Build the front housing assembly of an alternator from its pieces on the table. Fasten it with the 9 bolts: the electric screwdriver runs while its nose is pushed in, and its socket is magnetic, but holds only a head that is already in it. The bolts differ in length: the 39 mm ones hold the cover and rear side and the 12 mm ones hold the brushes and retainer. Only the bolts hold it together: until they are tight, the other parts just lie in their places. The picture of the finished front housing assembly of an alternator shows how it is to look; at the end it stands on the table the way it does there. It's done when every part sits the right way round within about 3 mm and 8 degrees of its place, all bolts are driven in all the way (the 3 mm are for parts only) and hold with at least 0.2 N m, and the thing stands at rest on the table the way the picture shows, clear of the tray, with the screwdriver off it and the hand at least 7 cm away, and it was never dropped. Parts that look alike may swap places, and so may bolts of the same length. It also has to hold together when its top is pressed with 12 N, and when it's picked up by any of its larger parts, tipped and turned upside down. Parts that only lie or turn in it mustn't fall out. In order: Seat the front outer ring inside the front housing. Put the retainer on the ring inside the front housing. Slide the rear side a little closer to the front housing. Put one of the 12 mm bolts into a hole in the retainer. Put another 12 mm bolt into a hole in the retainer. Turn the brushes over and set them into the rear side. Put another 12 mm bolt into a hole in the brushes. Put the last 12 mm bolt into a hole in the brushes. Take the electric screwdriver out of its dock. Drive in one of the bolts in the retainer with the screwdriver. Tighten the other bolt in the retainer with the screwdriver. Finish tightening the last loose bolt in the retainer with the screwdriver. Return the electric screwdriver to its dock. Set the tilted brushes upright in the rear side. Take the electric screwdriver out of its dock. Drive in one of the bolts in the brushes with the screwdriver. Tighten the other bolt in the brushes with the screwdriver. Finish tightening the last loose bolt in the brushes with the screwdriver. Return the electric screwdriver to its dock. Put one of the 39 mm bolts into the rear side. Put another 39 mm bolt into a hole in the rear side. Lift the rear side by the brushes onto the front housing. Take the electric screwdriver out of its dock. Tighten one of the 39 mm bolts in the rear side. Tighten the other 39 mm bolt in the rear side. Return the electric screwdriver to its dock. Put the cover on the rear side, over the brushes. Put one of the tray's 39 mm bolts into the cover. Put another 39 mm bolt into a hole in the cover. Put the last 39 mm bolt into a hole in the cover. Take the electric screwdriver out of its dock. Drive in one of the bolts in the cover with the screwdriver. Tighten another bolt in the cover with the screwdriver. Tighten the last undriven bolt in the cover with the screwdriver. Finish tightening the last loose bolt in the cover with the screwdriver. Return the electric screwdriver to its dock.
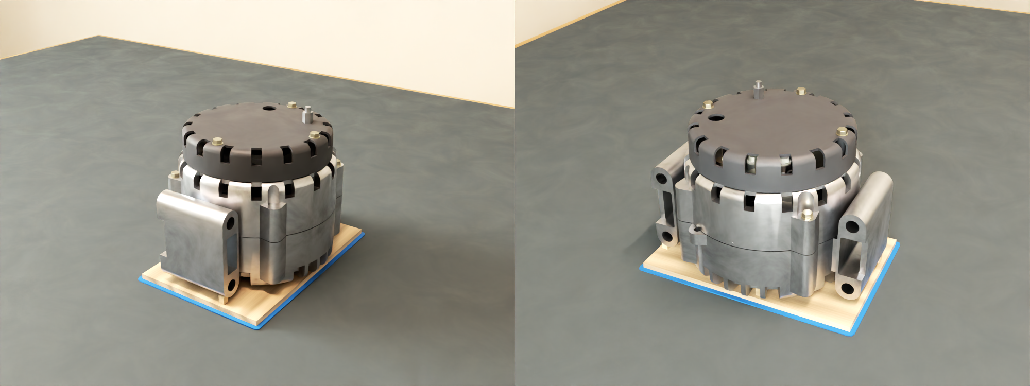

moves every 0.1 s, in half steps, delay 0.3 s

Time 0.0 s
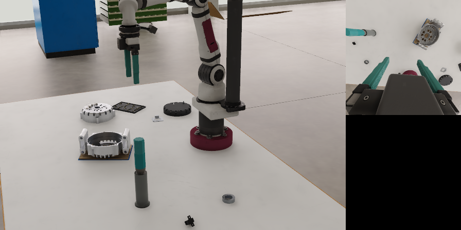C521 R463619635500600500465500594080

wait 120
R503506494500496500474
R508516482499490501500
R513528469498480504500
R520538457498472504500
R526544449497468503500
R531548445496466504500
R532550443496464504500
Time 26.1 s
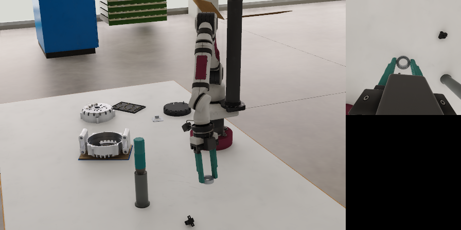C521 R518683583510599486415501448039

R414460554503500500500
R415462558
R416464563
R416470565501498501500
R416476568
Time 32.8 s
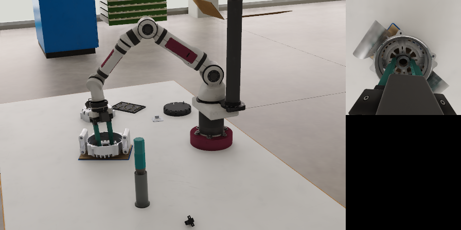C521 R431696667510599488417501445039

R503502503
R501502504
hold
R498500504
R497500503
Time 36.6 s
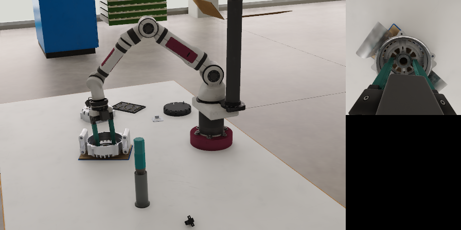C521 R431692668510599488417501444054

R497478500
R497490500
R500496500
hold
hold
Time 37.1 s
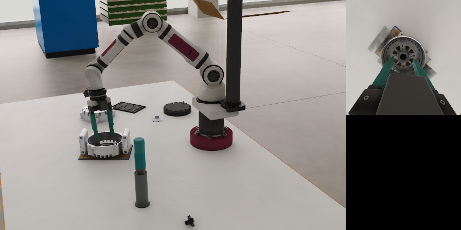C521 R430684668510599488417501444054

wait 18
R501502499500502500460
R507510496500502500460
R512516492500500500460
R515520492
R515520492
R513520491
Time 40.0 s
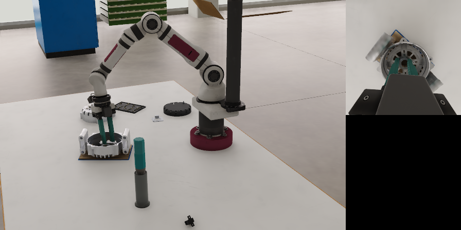C521 R434691665510599488417501445012

hold
hold
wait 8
R500504500
R500510500
R500512500
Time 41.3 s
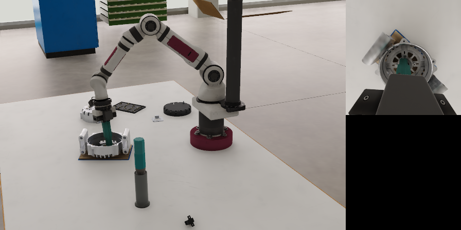C521 R434694665510599488417501445000

R500510500
R500512500
R500500500
hold
hold
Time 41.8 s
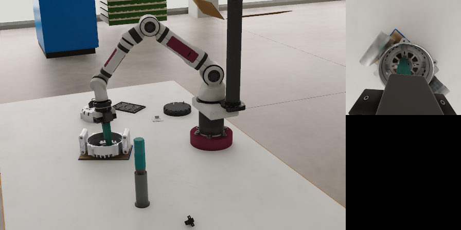C521 R434695665510599488417501445000

hold
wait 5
R500498500500500500540
R500488500499500499540
R500476500499500499540
R499464501500500500540
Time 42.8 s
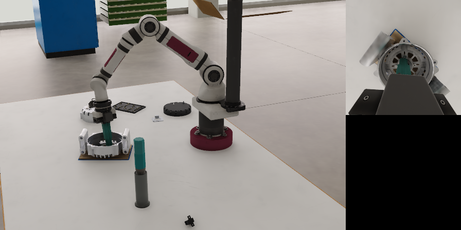C521 R434695665510599488417501445000

R497458503500500500536
R498464504
R498474504
R499486501
hold
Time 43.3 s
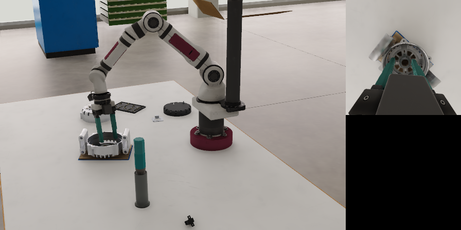C521 R434686666510599487417501445054

hold
R500500500
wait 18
R500500500500500500460
R501506501500500500460
R504514502500500500460
R504520502500500500463
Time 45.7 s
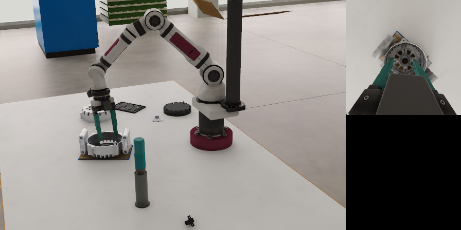C521 R434684666510599487417501445054

R504520502
R506520500
R503520500
R501518499
R500516500
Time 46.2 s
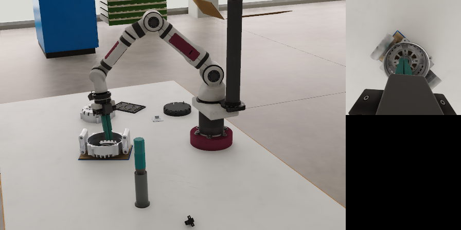C521 R435688666510599487417501445000

R500512500
hold
hold
hold
hold
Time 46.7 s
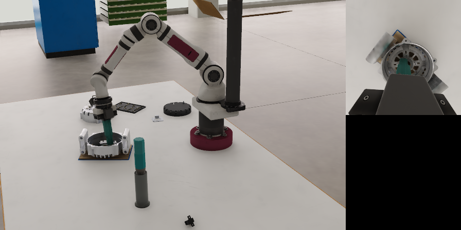C521 R435693666510599487417501445000

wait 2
R499504501
R499508501
R500510500
R500512500
R500512500
R500510500
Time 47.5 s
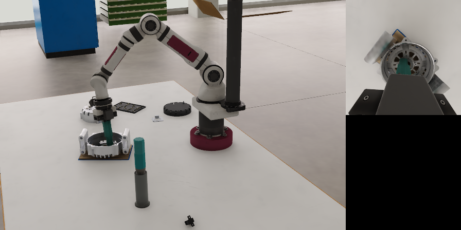C521 R435694666510599487417501445000

R500512500
R500500500
hold
hold
hold
hold
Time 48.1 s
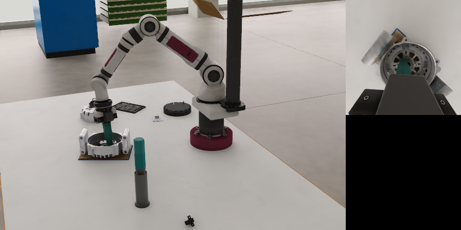C521 R435695666510599487417501445000

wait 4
R500500500500500500540
R500490500500500500540
R500478503500500500540
R498468504500500500538
R496462504
R497464503
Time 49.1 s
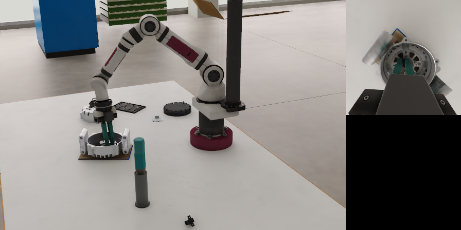C521 R435693667510599487417501445031

R499470501
R499482501
hold
hold
hold
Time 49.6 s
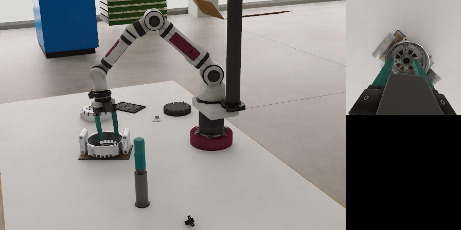C521 R434685667510599487417501445054

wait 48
R500500500500500500460
R493508504500500500460
R484516506500500500460
R481518506500500500460
R484516506500500500471
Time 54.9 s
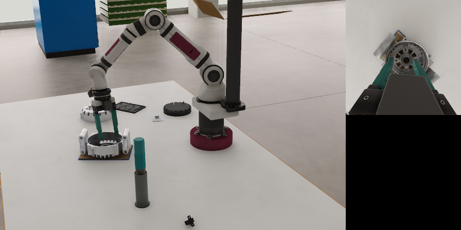C521 R433686668510599487417501445036

R486516505
R486520505
R490520504501500501500
R497520503
R500514500
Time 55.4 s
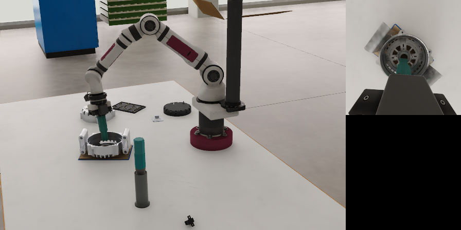C521 R429690669511599487417502445000

hold
hold
hold
hold
hold
hold
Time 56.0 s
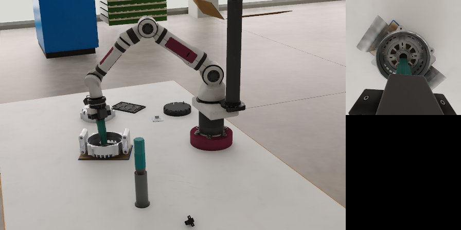C521 R429693669510599488417502445000

R501504501
R501508501
R500510500
R500510500
R499512499
R500500500
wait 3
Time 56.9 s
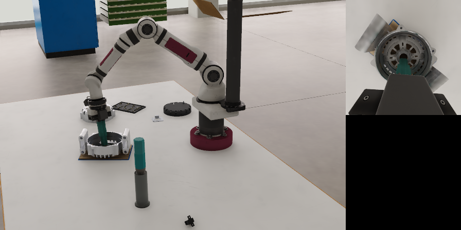C521 R429694670510599488417502445000

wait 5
R499496499500500500540
R499486499500500500540
R499472501500500500540
R499462501500500500540
R497460503500500500540
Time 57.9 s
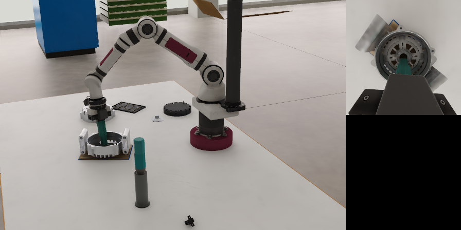C521 R429692669510599488417502445005

R497466503500500500527
R497474503
hold
R500496500
hold
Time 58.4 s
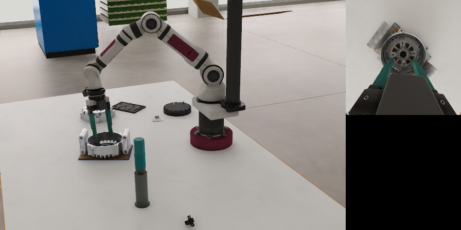C521 R428684670509599488417501445054

R500500500
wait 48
R500504500501500501503
R503512497506502503500
R504520496508502506497
R504522496511502509500
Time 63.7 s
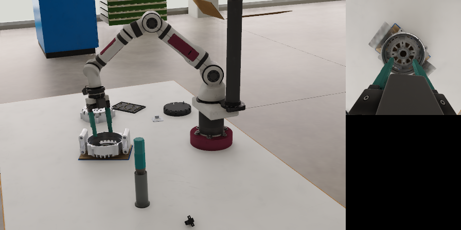C521 R428684670509599488417501444055

R506522495511504509500
R506522495511504509500
R504522496511504509500
R503522497511504509500
R503520497508502506500
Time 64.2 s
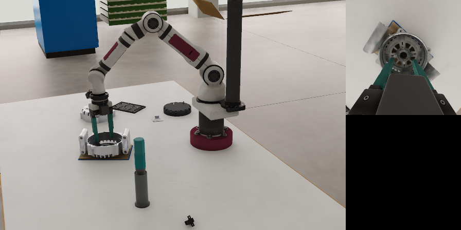C521 R430690669502600497415500447052

R503516497506502503500
R501516499
R500516500
R500514500
hold
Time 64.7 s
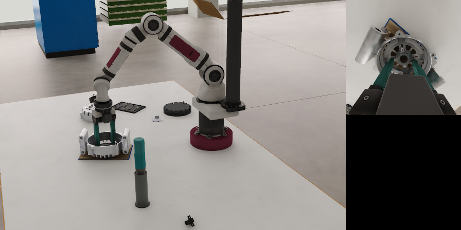C521 R430695668497600504414500449052

hold
R500500500500500500480
hold
hold
hold
